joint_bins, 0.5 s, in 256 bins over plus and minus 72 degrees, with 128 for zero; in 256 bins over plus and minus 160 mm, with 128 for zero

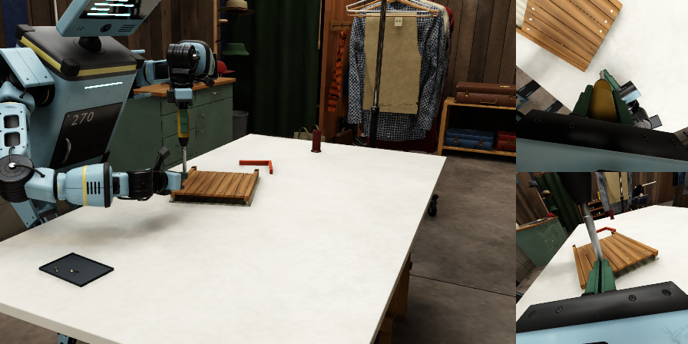R joints 70 38 -58 90 134 -50 96, 504 -49 872, -3 99 -16, 100 3 0, 2. L joints 125 4 -82 78 96 -100 -65, 503 -38 1019, 0 0 -100, 64 -77 0, 34. Torso joints 394. Base. Camera 1361 -1259 1328, -43 86 -29, 89 45 2

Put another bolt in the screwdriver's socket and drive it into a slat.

128 128 128 128 128 128 128 34 128 128 128 128 128 128 128 57 128 128 128 128
